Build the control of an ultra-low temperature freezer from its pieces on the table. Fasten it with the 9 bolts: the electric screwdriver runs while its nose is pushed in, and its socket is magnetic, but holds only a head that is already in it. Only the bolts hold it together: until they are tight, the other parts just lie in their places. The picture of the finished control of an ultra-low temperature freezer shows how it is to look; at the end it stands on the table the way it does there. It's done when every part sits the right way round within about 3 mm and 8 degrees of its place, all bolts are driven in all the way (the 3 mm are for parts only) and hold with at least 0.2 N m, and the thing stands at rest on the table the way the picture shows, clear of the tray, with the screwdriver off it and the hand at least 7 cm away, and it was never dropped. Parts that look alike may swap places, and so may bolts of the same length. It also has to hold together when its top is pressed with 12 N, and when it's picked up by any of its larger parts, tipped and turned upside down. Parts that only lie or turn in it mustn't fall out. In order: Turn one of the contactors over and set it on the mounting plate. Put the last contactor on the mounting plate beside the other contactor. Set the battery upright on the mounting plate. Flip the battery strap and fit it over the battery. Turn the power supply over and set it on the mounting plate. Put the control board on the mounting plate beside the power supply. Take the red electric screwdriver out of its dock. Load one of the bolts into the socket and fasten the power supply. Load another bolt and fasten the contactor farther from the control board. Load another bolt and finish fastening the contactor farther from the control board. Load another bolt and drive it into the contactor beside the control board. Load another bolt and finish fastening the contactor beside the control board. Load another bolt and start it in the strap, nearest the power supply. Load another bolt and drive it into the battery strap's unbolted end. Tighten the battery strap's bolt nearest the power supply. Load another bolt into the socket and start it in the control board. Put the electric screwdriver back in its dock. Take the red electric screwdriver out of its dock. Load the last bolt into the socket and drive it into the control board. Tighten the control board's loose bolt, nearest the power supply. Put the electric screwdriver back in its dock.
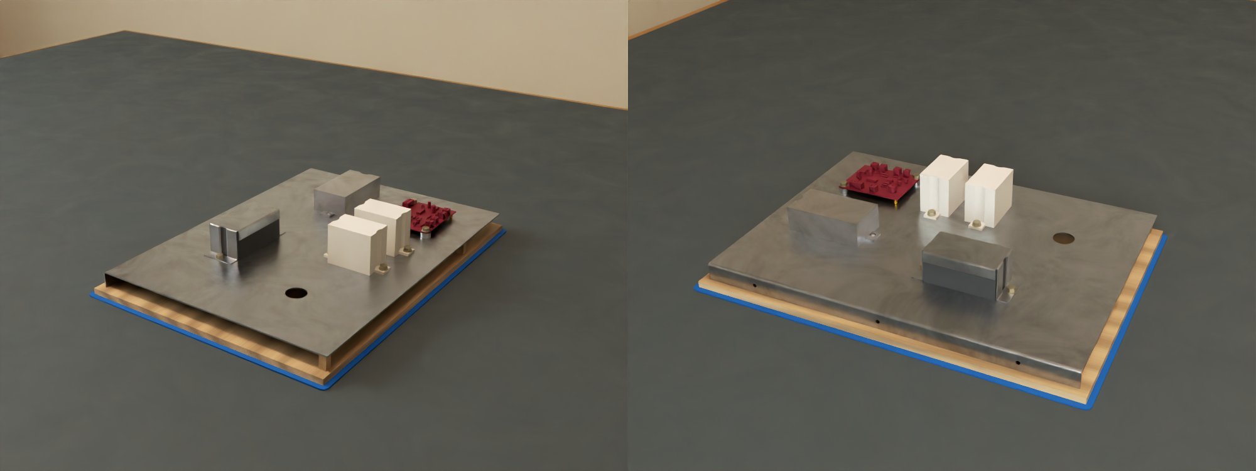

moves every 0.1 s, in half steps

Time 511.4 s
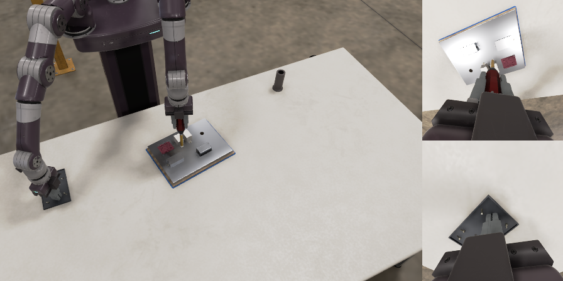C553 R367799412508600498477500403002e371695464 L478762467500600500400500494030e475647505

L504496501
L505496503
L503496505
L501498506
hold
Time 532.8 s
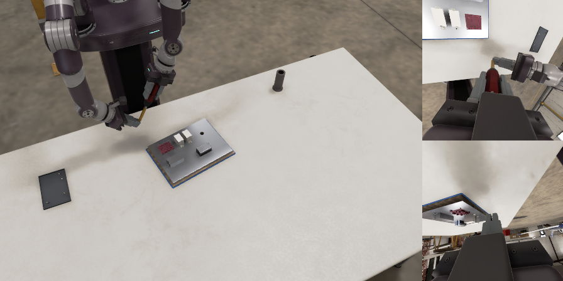C553 R434779484562572530458499591002e396669473 L449749490458589480419454464030e472632524

hold
hold
hold
hold
L500498502
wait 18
R500500502500500500514
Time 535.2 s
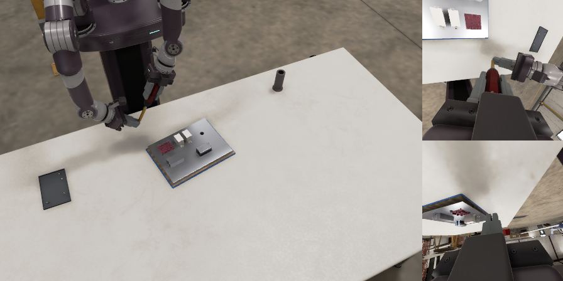C553 R434780484563572530458499591002e396669473 L449750490458589480419454464030e472633524

hold
hold
hold
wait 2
R498500502
R494510499
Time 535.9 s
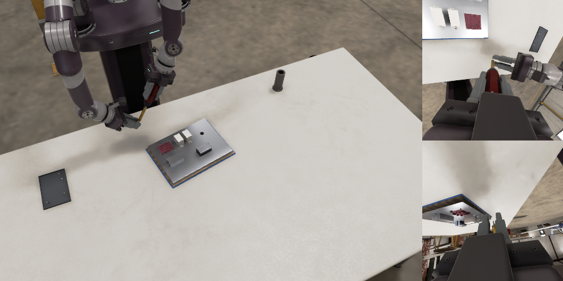C553 R434780484563572530458499591016e396669473 L449750490458588480419453464030e472633524

R482514494
R466506485500498500500
R454498475491488498500 L502496502500502498500
R446498469470466492500 L512496497500506492500
R443502461450446486503 L523496493501510485500
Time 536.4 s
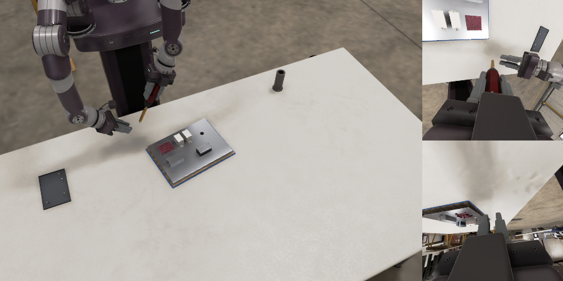C553 R424782478561573530448509585016e387671471 L450749489460590481417456466030e472632524

R442504459442436486500 L528496490502514481500
R444502461442434486494 L532498487504516479500
R444502461444432488500 L532498485503516477500
R442504459446432489500 L532500485501516477500
R442504459446430489500 L532500487502518479500
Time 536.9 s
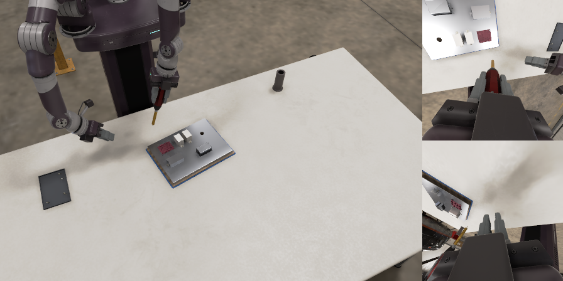C553 R408783467554580525416549525013e378670472 L458750485476596488406474478030e471630519

R444502461449428491500 L532502487504518479500
R444502461451428492500 L532502487506516478500
R444502459451428492500 L532502487506518480500
R444502459453426492503 L532502487506518480500
R444502459454424494497 L532510487504516481500
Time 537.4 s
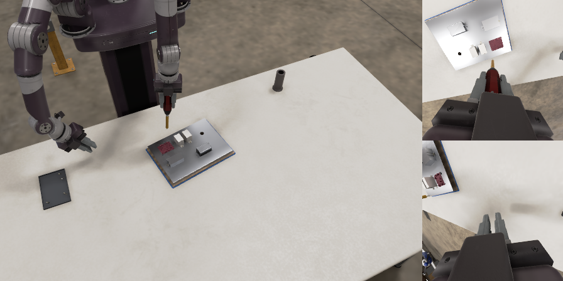C553 R393784456546586521431550447016e371671473 L466751480493600495400493494030e470631514

R444502459456424495500 L525526491503512485500
R444502461456424495500 L517538494502508491500
R443502461458422497500 L508540498
R443502461460422496500 L502532500500500498500
R446500458463422498500 L500516502
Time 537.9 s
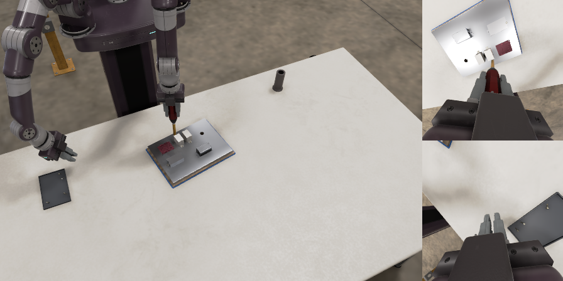C553 R377785445538591516491521403010e365675473 L470760478500600497400500500030e470639508

R449504464465428499500 L501502504500500500500
R461516472473442500503
R475528481482460500503
R488536492490480500496
R496532499
